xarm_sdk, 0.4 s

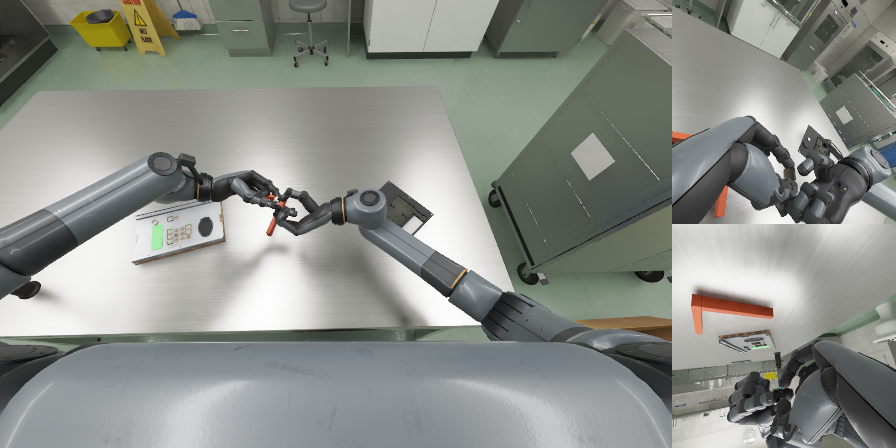R 462 140 157, 38 86 34, -55 51 -66, 5, tips 17 31 108, 25 61 109, 6 44 74, -13 41 66. L 471 151 154, -39 -86 -34, -90 27 34, 3, tips 16 -31 124, 24 -58 125, 6 -44 67, -13 -41 60. Base. Head 0 60. Camera 117 0 649, 50 0 -87, 0 -100 0
right.set_servo_cartesian([462.1, 140.3, 157.0, -62.5, 41.8, -4.6])
right.set_gripper_position(45)
right.move_thumb(17.1, 31.1, 107.7)
right.move_index(25.3, 61.5, 109.4)
right.move_middle(5.6, 43.9, 74.3)
right.move_ring(-13.2, 40.6, 65.9)
left.set_servo_cartesian([471.5, 150.8, 154.3, 135.0, -61.1, -65.5])
left.set_gripper_position(27)
left.move_thumb(15.9, -31.3, 123.7)
left.move_index(24.5, -57.9, 125.0)
left.move_middle(5.6, -43.7, 67.2)
left.move_ring(-13.4, -41.5, 60.0)
base.move(0.0, 0.0, 0.0)
head.move(-0.1, 59.9)

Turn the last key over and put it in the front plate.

right.set_servo_cartesian([450.9, 114.8, 153.9, -62.9, 41.3, -4.8])
right.set_gripper_position(42)
right.move_thumb(17.3, 32.0, 107.7)
right.move_index(24.8, 61.9, 109.4)
right.move_middle(5.6, 44.0, 74.5)
right.move_ring(-13.3, 40.6, 65.6)
left.set_servo_cartesian([474.0, 168.5, 153.2, 140.5, -61.3, -72.0])
left.set_gripper_position(0)
left.move_thumb(17.7, -37.8, 121.9)
left.move_index(23.5, -51.6, 123.7)
left.move_middle(5.6, -43.8, 67.1)
left.move_ring(-13.2, -41.5, 59.9)
head.move(-0.2, 59.9)
